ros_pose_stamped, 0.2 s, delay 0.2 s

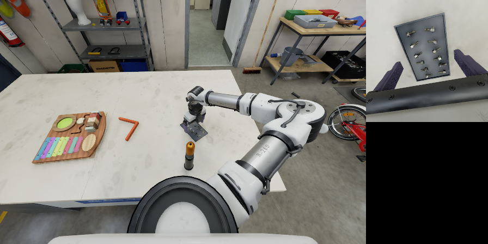R 707 -63 39, 0 -1 -100, 60 -80 1, 108. Base. Head 0 52. Camera 245 0 661, 62 0 -79, 0 -100 0
pose: {position: {x: 0.7066, y: -0.0629, z: 0.0390}, orientation: {x: 0.949, y: 0.315, z: -0.002, w: 0.006}}
gripper: {position: 0.1078}
base: {forward: 0.0000, left: 0.0000, turn_left: 0.000}
head: {pan: -0.001, tilt: 0.907}

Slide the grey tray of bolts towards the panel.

pose: {position: {x: 0.7058, y: -0.0638, z: 0.0160}, orientation: {x: 0.949, y: 0.315, z: -0.001, w: 0.004}}
head: {pan: -0.002, tilt: 0.907}
